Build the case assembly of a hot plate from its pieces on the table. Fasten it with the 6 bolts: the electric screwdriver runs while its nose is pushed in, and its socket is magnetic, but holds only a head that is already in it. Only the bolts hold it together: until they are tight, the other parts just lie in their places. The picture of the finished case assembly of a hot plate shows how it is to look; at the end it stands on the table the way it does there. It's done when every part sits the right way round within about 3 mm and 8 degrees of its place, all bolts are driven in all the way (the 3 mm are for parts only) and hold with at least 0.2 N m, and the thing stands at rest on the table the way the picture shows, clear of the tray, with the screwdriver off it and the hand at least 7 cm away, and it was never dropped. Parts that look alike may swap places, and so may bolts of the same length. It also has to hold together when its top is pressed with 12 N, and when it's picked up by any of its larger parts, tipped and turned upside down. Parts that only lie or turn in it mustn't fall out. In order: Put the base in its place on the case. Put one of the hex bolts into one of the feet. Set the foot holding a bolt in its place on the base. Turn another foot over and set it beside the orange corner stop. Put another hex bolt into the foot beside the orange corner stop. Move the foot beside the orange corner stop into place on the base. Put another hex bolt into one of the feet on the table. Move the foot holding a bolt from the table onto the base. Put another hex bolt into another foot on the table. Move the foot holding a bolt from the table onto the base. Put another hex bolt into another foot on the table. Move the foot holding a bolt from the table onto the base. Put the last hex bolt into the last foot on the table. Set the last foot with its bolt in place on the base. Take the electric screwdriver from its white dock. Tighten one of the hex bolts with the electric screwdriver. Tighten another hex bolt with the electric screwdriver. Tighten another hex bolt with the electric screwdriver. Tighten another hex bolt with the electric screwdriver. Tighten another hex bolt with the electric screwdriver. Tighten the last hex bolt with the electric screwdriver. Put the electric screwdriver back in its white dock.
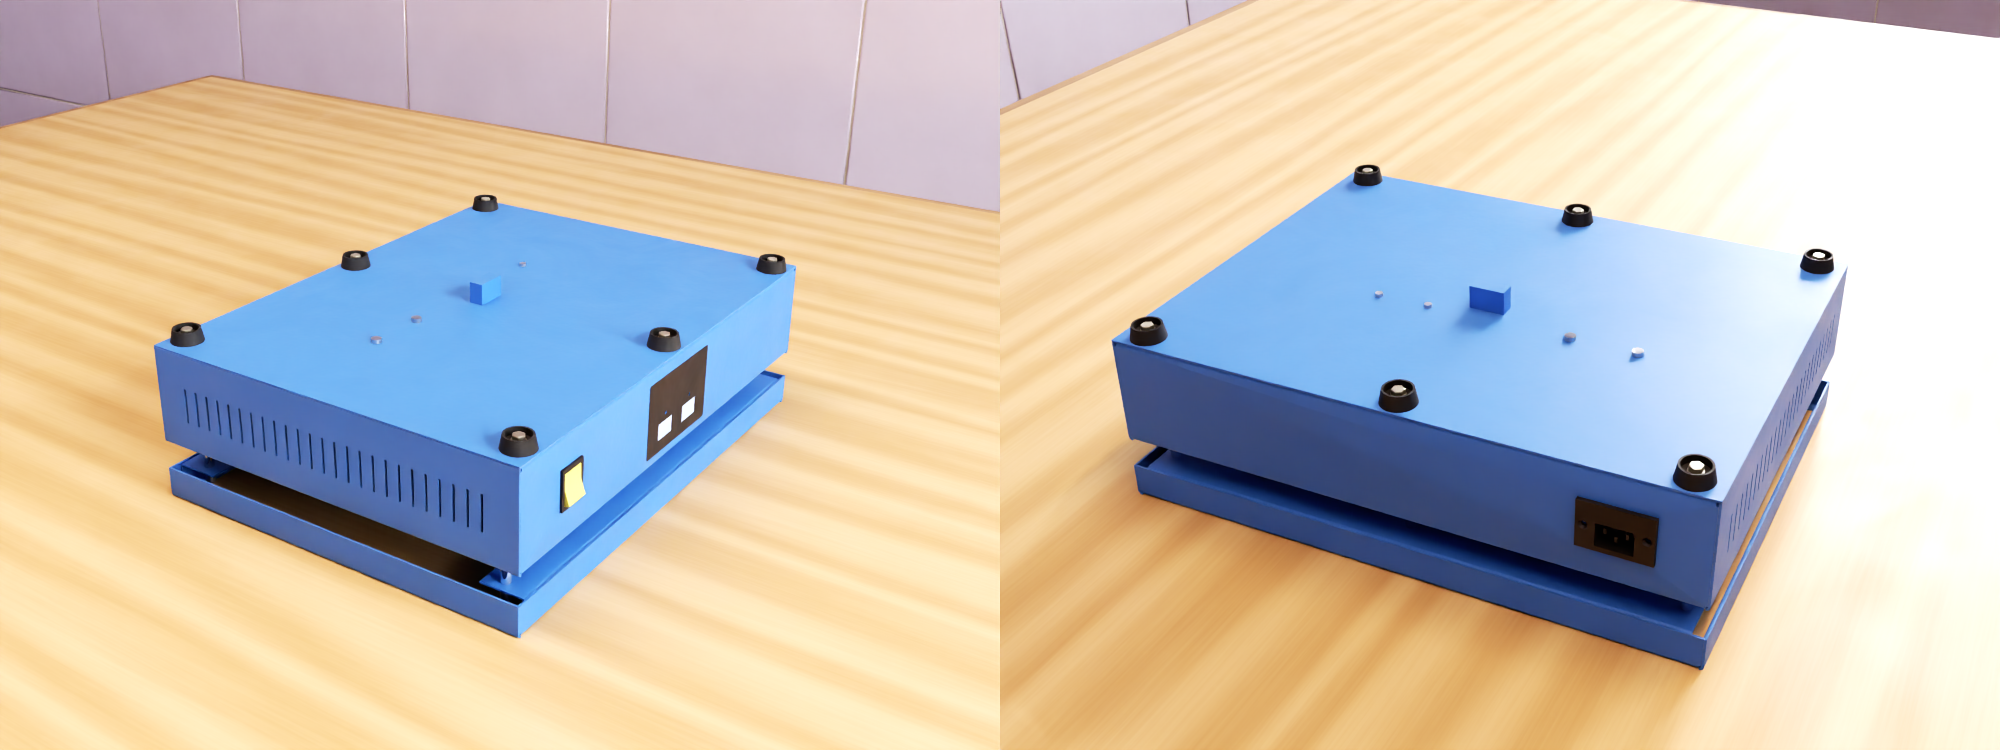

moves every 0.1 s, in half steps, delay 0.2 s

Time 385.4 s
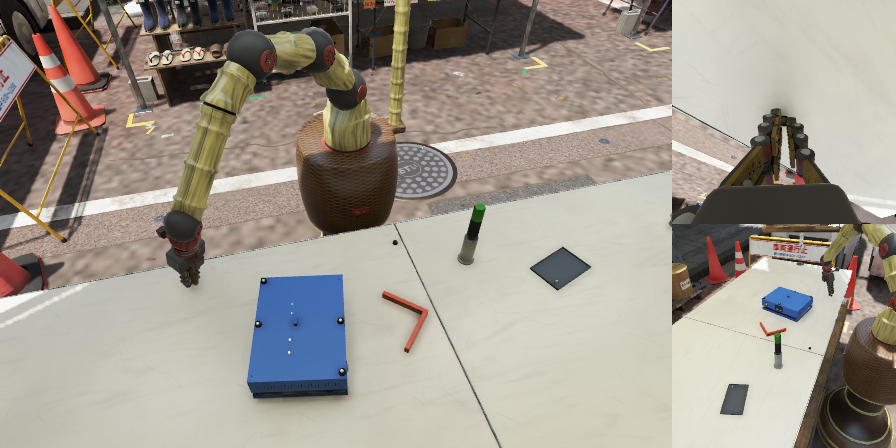C545 R384732431472595515449499414006e449593482

R495508507
R501506503
hold
hold
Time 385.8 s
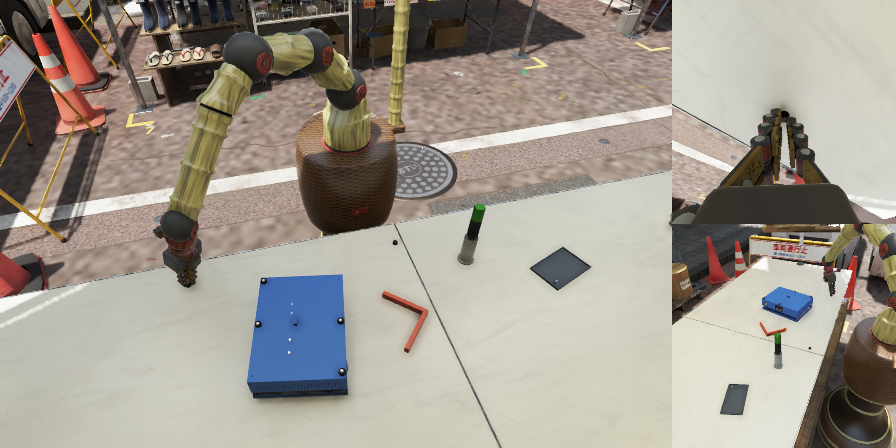C545 R382734432472595515449499414006e447594482

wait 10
R501498503
R503498502
hold
R504498501
R502498501496500495500
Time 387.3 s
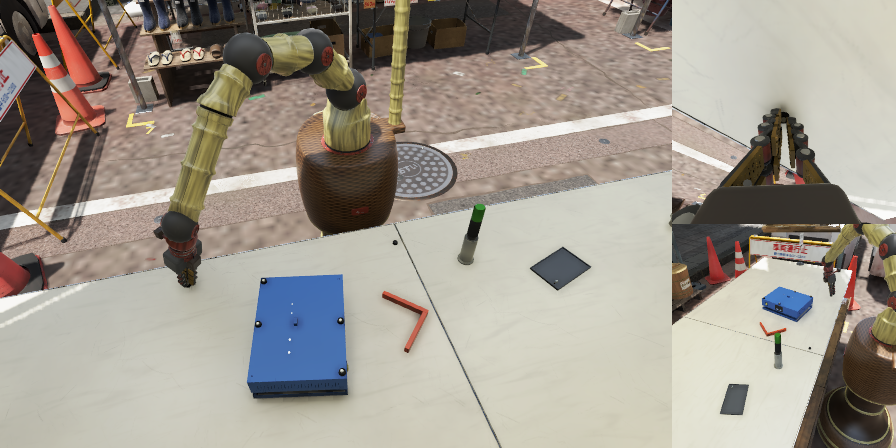C545 R382734432472595515449499414006e447594482

R501498503490500486500
R497496505486500478500
R495498507483500471500
R493498507483500469500
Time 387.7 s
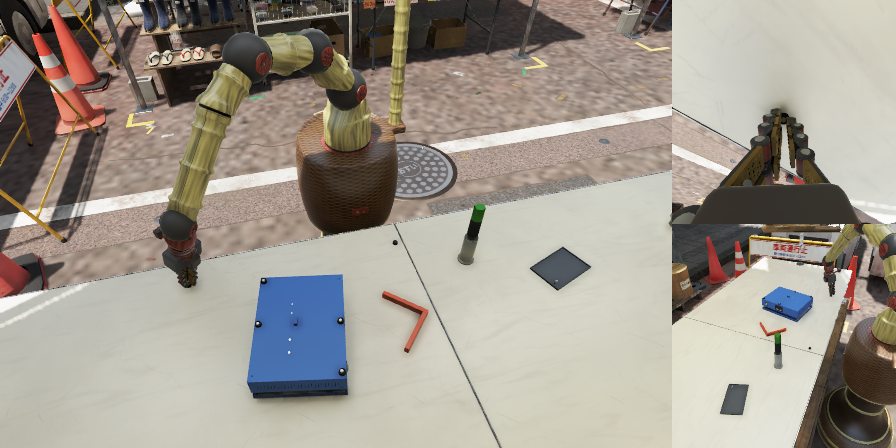C545 R382735432476596513449499414006e446594483

R493500507481500468500
R494500505484500474500
R498498503490500486500
hold
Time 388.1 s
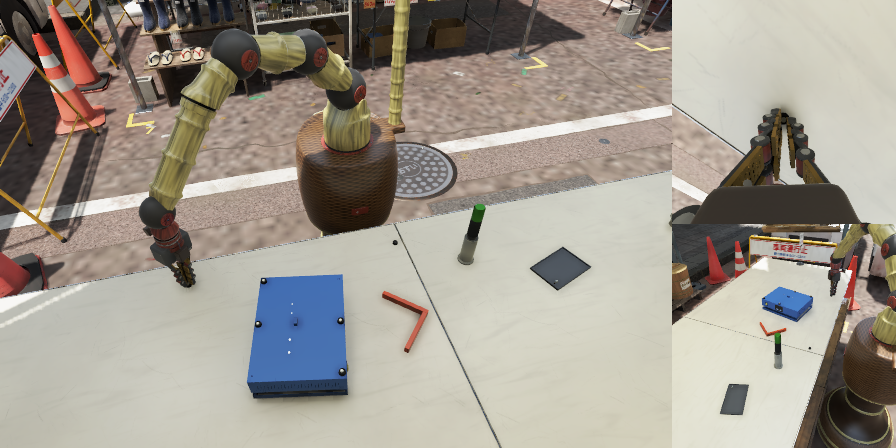C545 R381735433496600502449499414006e439594488

hold
hold
hold
hold
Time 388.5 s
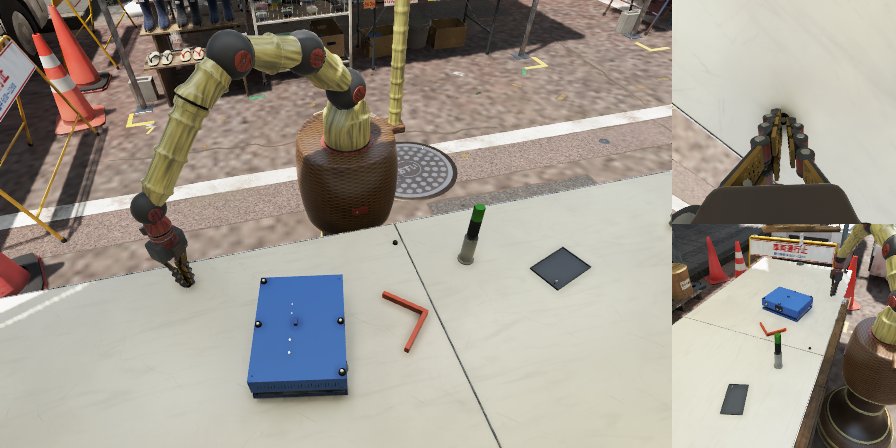C545 R380735433502600498449499414006e436595490

hold
R501494503
R501492503500500500520
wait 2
R503496502
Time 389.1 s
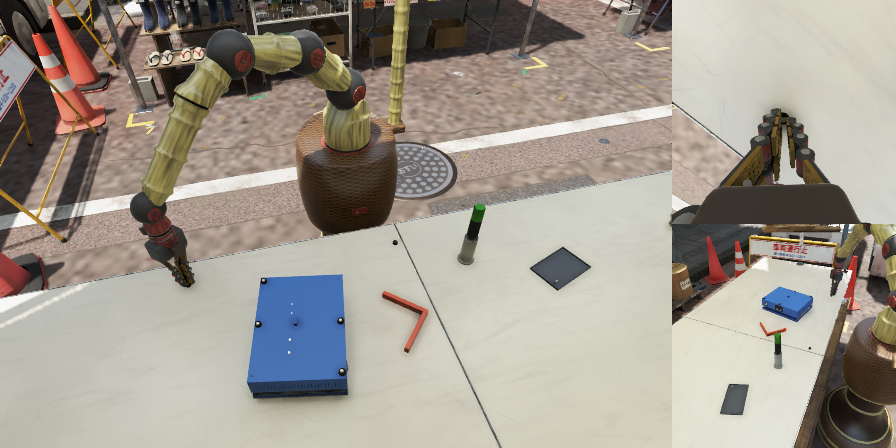C545 R380735433502600498449499414006e436595490

hold
hold
R502496501
R506498499502500504500
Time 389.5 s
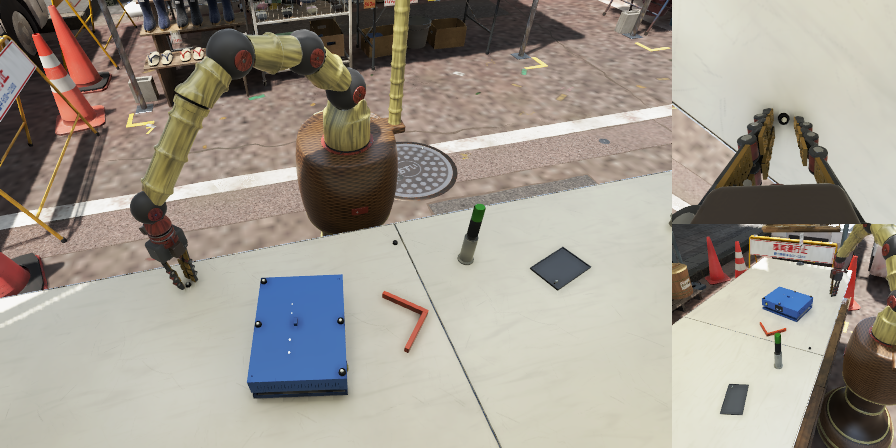C545 R380735433502600498449499414026e436595490

R508502496503500507500
R508504498
R503502499
R501500503
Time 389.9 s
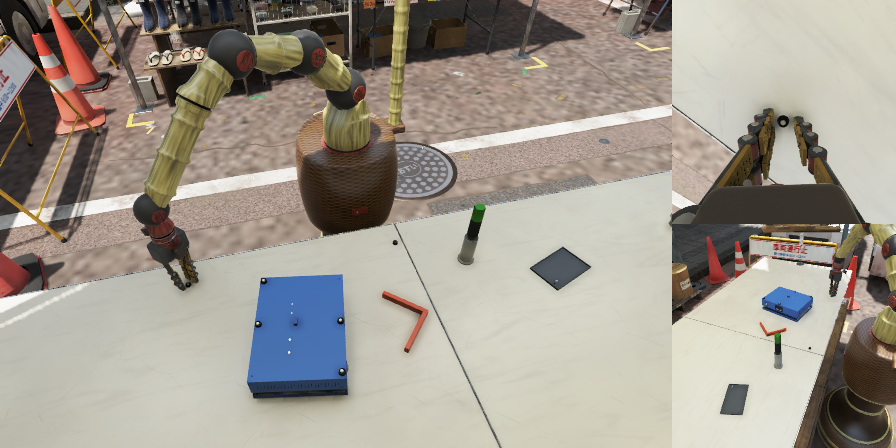C545 R381736433499600499449499414026e437595489

hold
hold
hold
hold
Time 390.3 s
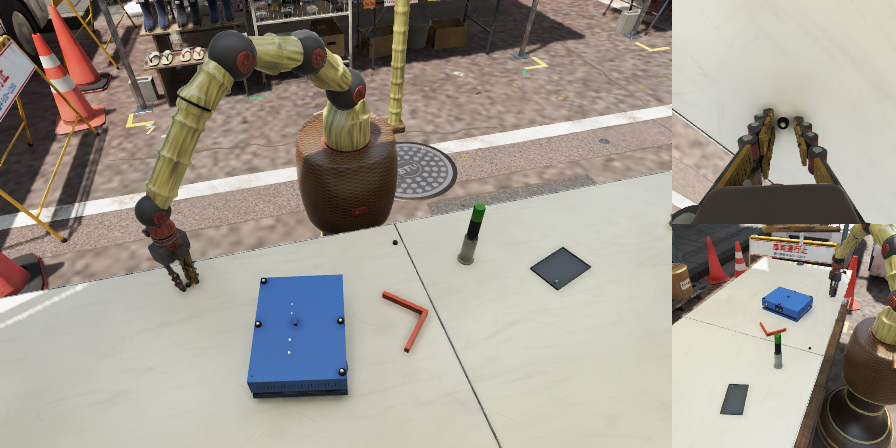C545 R381736433499600499449499414026e437595489

hold
hold
hold
hold
R501496503500500500486
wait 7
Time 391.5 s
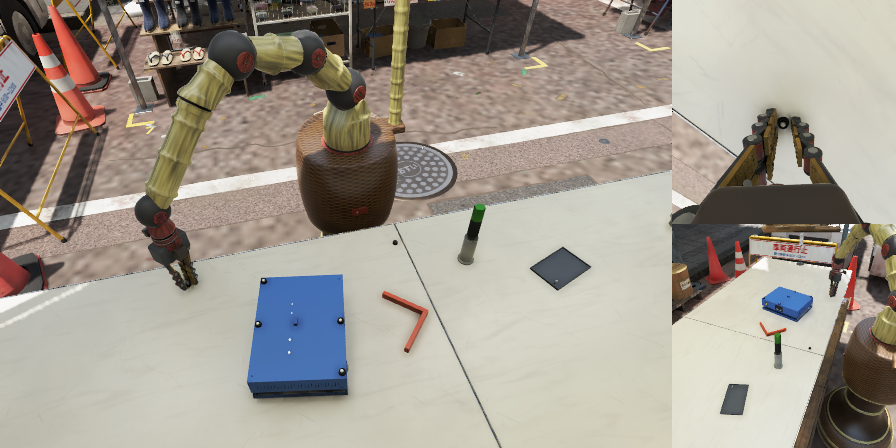C545 R381736433499600499449499414014e437595489

hold
hold
hold
hold
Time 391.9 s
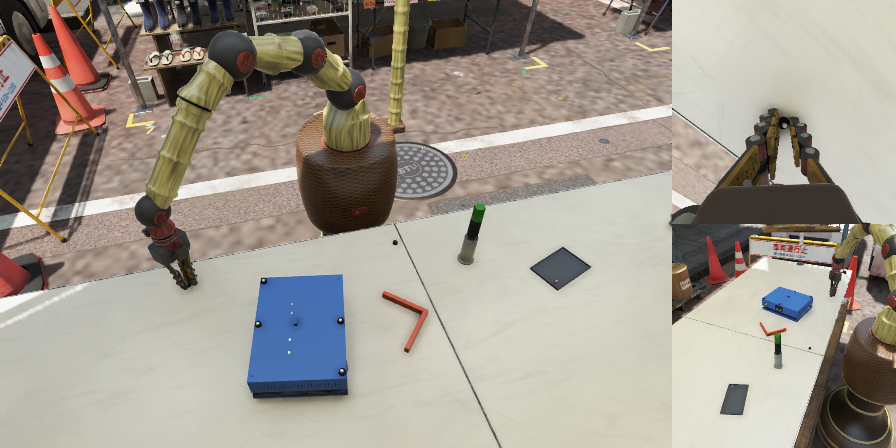C545 R381736433499600499449499414014e437595489

hold
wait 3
R502492501
R502484501
R507470497
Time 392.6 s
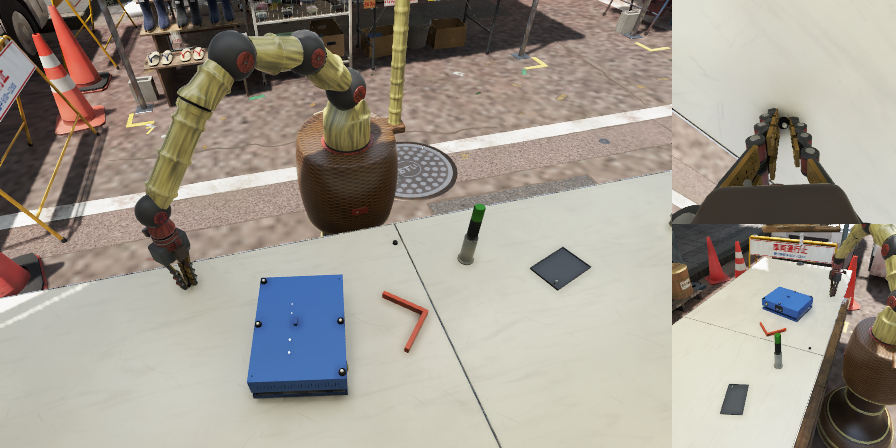C545 R381736433499600499449499414014e437595489

R517458483
R533452462
R552458439
R568468423
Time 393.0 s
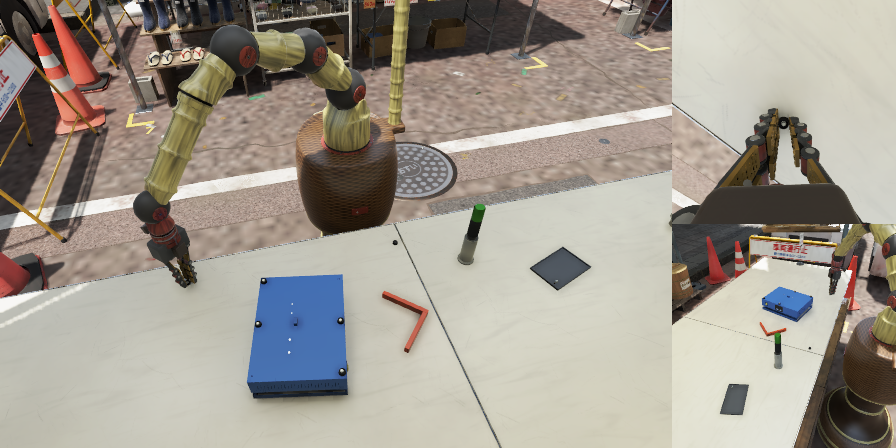C545 R384730429499600499449498414014e441591488

R572474416
R572474416
R568472416
R568470416
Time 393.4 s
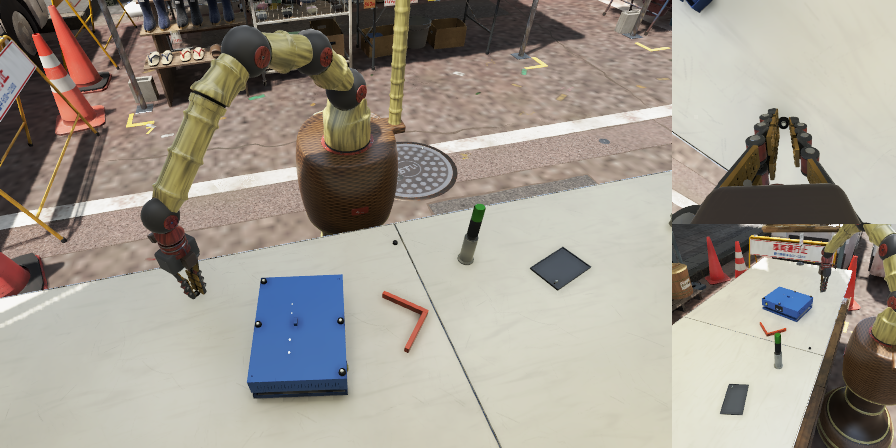C545 R396725415499600499449499414014e447591483

R568470416
R569470414
R569470414
R571472415
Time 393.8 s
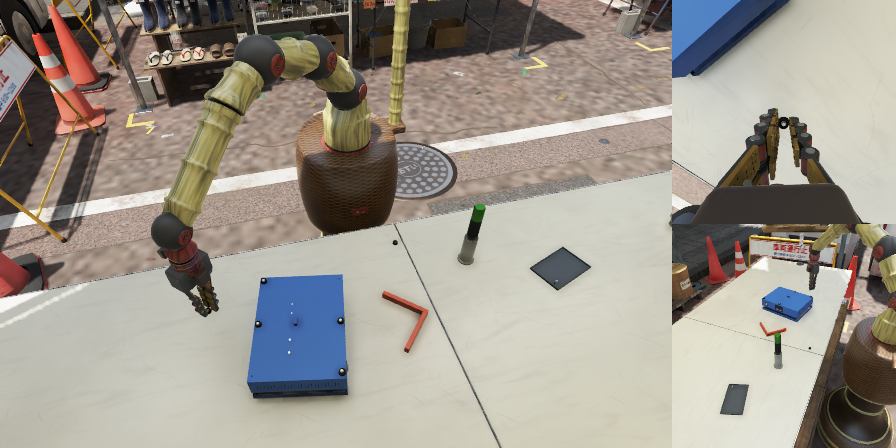C545 R411719394499600499449499414014e457594473

R572474413
R573474415
R572474413
R571472415
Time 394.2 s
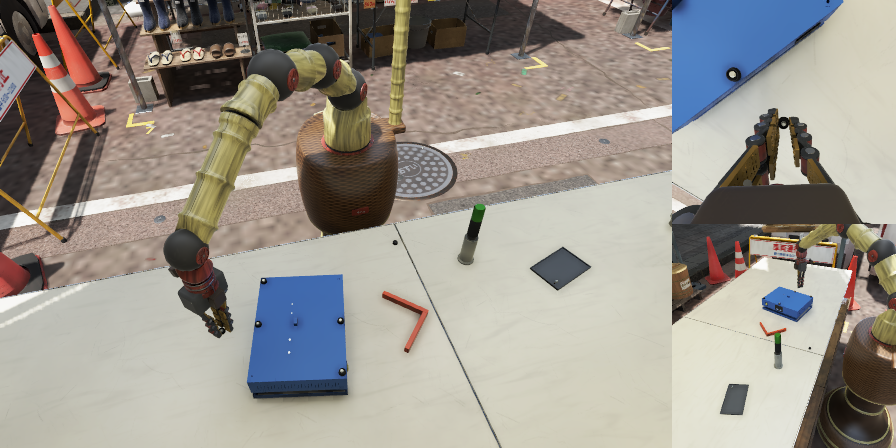C545 R423715379499600500449499414014e462598467

R571470418
R567474425
R558484433
R546498447
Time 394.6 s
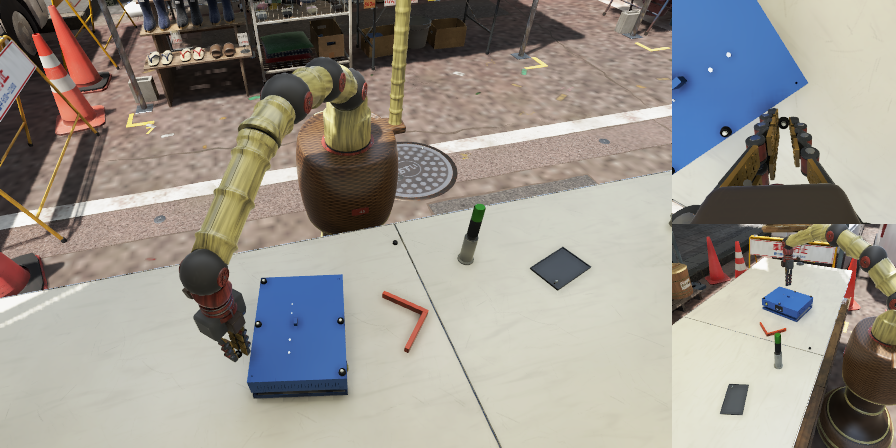C545 R437710361499600500449499414014e469607458

R529508469
R515512489
hold
hold
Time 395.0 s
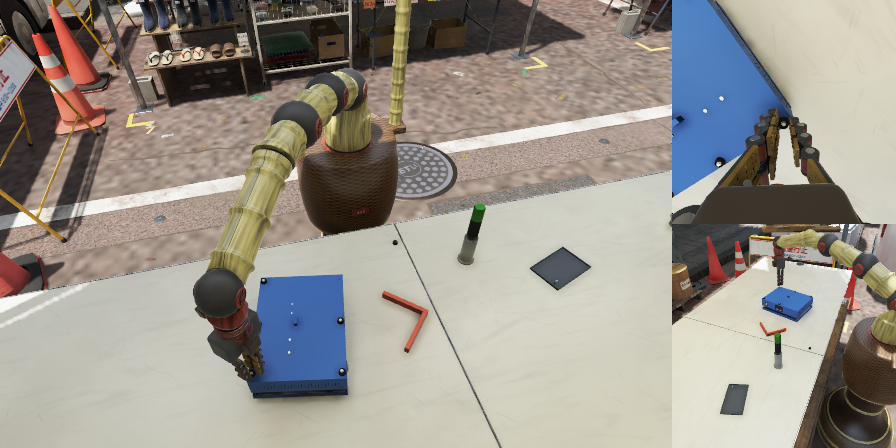C545 R445711351499600499449499414014e474620451

hold
hold
hold
hold
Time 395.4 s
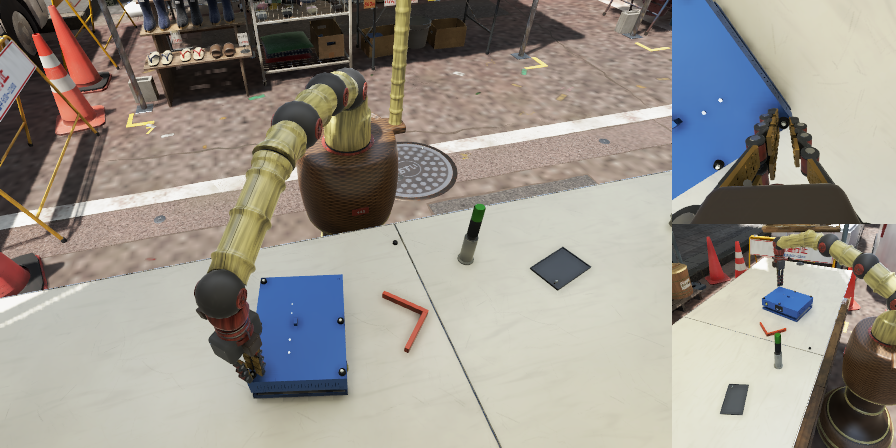C545 R445711351499600499449499414014e474620451

hold
hold
R502496504
hold
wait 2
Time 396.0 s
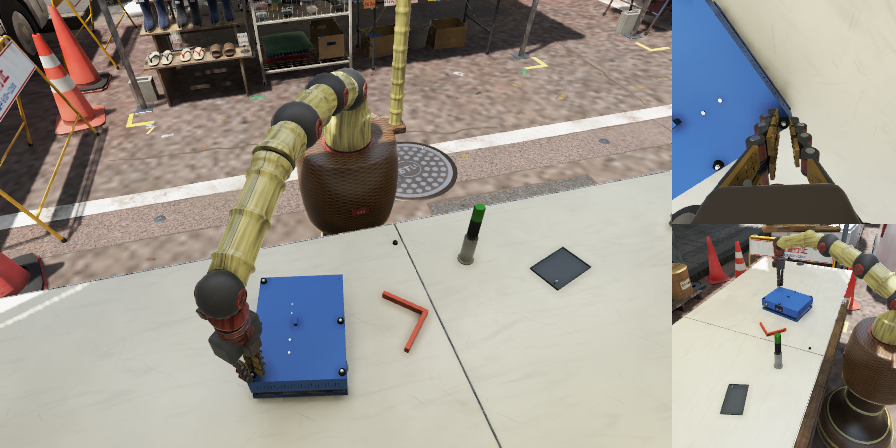C545 R445711351499600499449499414014e474620451

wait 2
R500498507
R499500509
R495504511
R495504511
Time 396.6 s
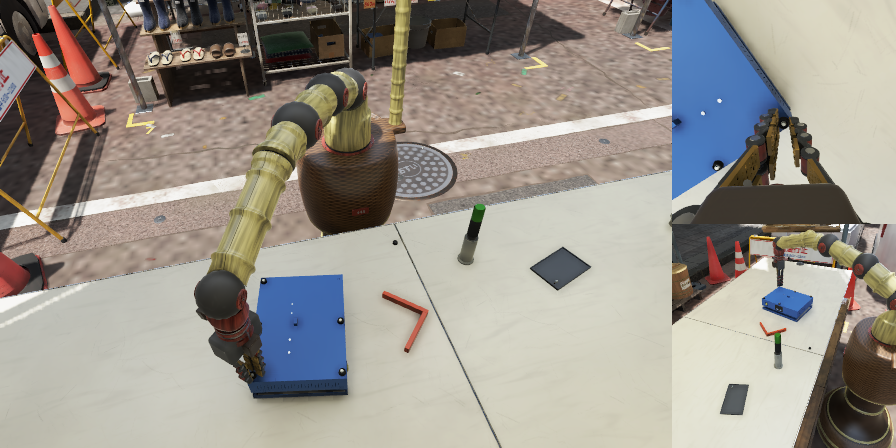C545 R445711351499600499449499414014e474620451

R496504509
R501500506
R502500504
R502502504
